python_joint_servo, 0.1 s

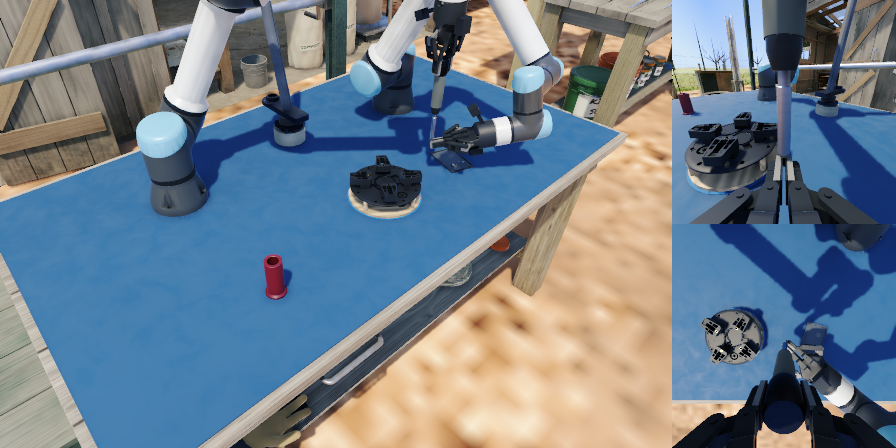R joints 49 28 58 86 91 49, 418 182 326, 2 -1 -100, 0 100 -1, 35. L joints -10 31 106 61 52 9, 432 199 101, -63 -75 -19, -76 65 0, 3. Camera 1108 -781 788, -57 50 -65, 66 75 0
right.servo_j([0.847, 0.483, 1.018, 1.500, 1.588, 0.848])
right.gripper.move(0.035)
left.servo_j([-0.182, 0.534, 1.857, 1.069, 0.899, 0.155])
left.gripper.move(0.003)

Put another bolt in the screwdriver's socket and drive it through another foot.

right.servo_j([0.847, 0.485, 1.025, 1.504, 1.589, 0.849])
right.gripper.move(0.025)
left.servo_j([-0.184, 0.535, 1.854, 1.060, 0.898, 0.150])
left.gripper.move(0.000)
